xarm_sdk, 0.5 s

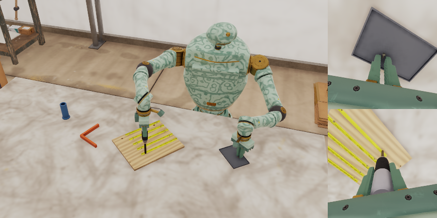R 686 -292 165, 0 0 -100, 97 25 0, 31. L 594 192 19, 1 1 -100, -63 -78 -1, 9. Base. Camera 1832 58 1240, -77 -17 -61, -22 98 0
right.set_servo_cartesian([685.6, -292.1, 164.8, -180.0, 0.0, 104.7])
right.set_gripper_position(236)
left.set_servo_cartesian([593.6, 192.1, 18.5, -179.4, -0.2, -39.0])
left.set_gripper_position(72)
base.move(0.0, 0.0, 0.0)

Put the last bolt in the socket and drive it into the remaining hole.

right.set_servo_cartesian([685.9, -292.4, 160.6, -179.8, -0.2, 104.7])
right.set_gripper_position(160)
left.set_servo_cartesian([594.4, 192.3, 14.5, -179.4, -0.3, -39.0])
left.set_gripper_position(3)
